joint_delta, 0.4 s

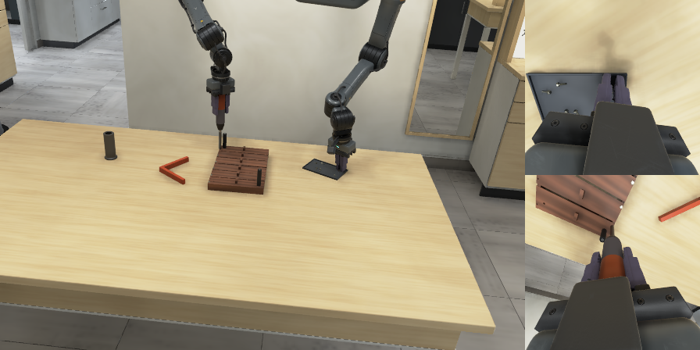R joints 43 55 -76 104 -70 -30 76, 361 -286 190, 0 1 -100, 81 -59 0, 34. L joints -12 -8 -13 78 50 -74 123, 256 179 18, -20 7 -98, 36 93 0, 8. Torso joints 637. Base. Camera 1960 490 893, -82 -30 -48, -38 93 6

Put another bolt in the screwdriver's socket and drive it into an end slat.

R498500499498505498497466 L499500501500499501500492
